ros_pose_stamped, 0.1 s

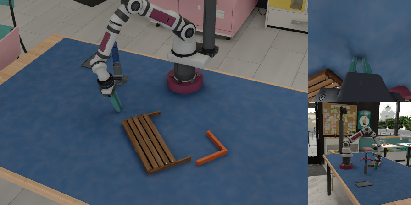R 303 -186 17, -17 16 -97, -95 -29 12, 15. Camera 1446 665 1130, -68 -40 -61, -46 88 -6
pose: {position: {x: 0.3025, y: -0.1864, z: 0.0167}, orientation: {x: -0.794, y: 0.597, z: 0.118, w: 0.012}}
gripper: {position: 0.0154}

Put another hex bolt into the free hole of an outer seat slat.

pose: {position: {x: 0.3017, y: -0.1872, z: 0.0236}, orientation: {x: -0.791, y: 0.599, z: 0.127, w: 0.022}}
